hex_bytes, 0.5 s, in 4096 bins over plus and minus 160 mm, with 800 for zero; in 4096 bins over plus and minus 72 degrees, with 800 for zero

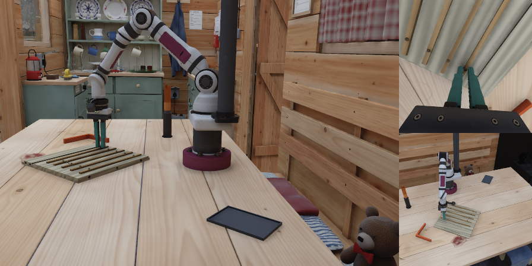R -367 354 1340, 0 100 0, -99 0 17, 10. Camera 1149, 1 22 98, 100 -2 0

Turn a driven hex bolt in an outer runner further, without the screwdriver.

8008008008057FB9E2DF9
